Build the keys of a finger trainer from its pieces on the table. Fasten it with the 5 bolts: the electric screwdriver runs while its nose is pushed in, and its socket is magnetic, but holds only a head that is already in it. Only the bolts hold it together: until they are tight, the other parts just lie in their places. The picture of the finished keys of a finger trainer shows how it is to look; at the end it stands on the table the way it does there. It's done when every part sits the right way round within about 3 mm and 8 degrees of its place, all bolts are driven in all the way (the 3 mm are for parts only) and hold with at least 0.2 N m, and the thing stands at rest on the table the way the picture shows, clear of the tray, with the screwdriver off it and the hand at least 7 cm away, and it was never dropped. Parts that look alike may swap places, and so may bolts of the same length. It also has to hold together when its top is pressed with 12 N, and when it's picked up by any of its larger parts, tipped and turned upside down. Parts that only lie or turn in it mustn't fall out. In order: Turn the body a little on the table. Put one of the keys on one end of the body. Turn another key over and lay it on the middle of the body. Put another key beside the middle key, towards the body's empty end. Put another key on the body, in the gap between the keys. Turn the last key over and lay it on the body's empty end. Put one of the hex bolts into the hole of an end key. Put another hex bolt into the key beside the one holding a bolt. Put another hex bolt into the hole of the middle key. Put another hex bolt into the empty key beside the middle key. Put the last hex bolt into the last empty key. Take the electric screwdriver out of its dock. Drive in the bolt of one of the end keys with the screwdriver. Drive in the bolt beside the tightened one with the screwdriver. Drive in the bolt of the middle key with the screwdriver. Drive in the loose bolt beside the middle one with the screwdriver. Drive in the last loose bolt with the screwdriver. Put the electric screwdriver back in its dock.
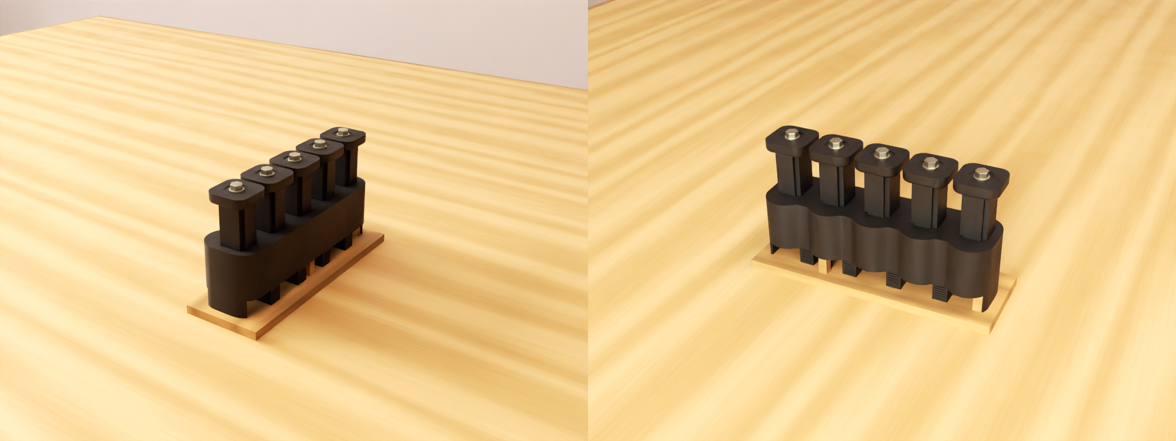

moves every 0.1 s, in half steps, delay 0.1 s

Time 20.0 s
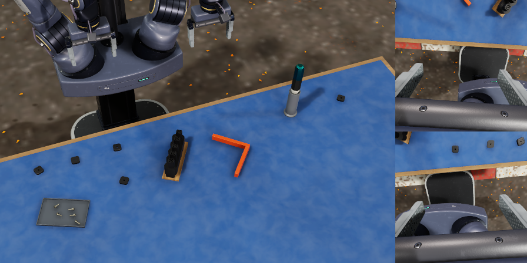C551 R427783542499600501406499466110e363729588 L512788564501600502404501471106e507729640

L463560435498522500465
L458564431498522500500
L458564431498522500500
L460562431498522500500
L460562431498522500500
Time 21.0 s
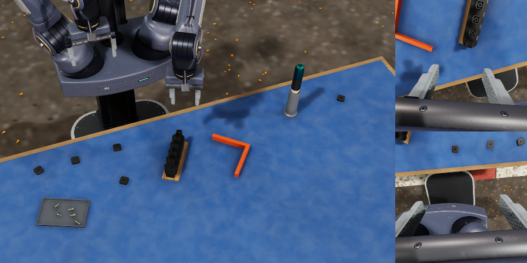C551 R427783542499600501406499466110e363729588 L493819530501600501400501508064e506738604

L467566436498516500500
L472560450500512500500
L479550466
L489536483498502498500
L495522492
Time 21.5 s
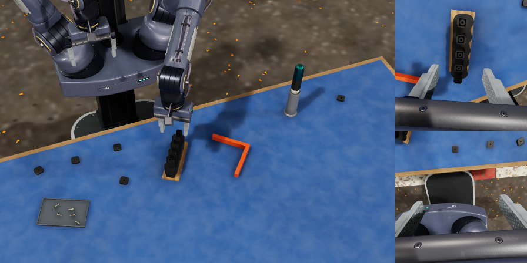C551 R427783542499600501406499466110e363729588 L484837515501600502402501521064e502749585

hold
L500502502
R500500502
hold
hold
hold
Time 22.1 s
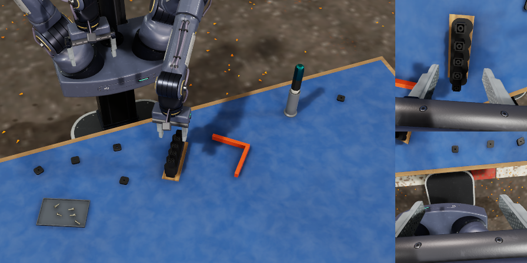C551 R427783542499600501406500466110e363729588 L484839515502600501402502521064e502750585

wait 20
L500510502
L502526504
L504546506500498500500
L502560506
L502570504500498500500
L500572504
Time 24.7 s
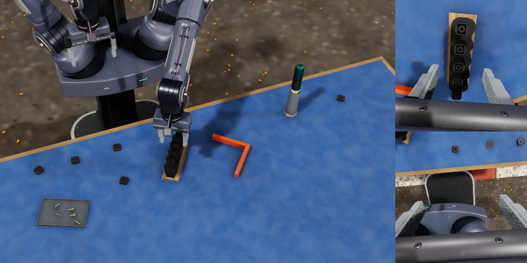C551 R427783542499600501406500466110e363729588 L484849515502600501402502520064e502754581

L500564502
L500550502
L500536502
L500522502
L500510500
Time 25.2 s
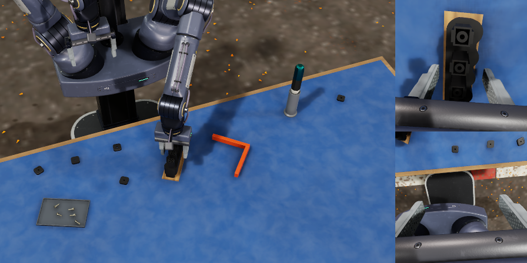C551 R427783542499600501406500466110e363729588 L485863515502600501402501520064e502759576

hold
hold
L500498502500500500460
L500498502500500500460
L500498502500500500460
hold
